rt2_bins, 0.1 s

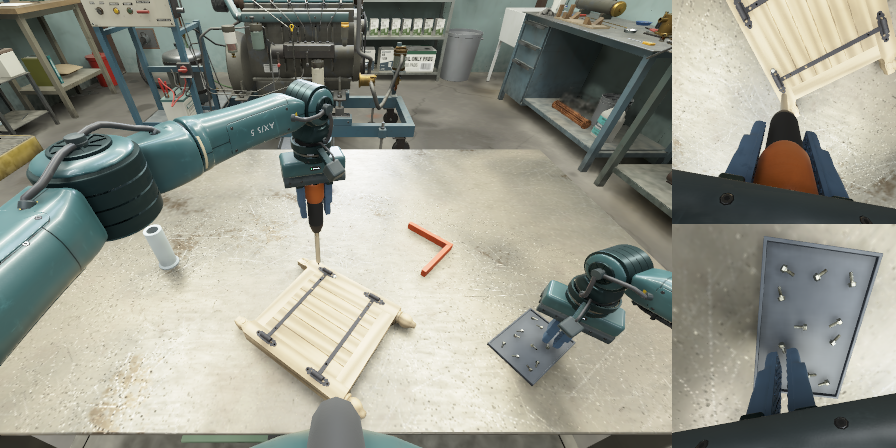R 420 -423 25, 0 0 -100, 60 80 0, 8. L 598 42 205, -1 0 -100, -26 97 0, 37. Base. Head 0 41. Camera 114 0 587, 75 0 -66, 0 -100 0

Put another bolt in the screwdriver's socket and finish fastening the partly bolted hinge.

0 129 128 126 128 128 128 235 126 127 126 128 128 128 192 128 128 128 128 128
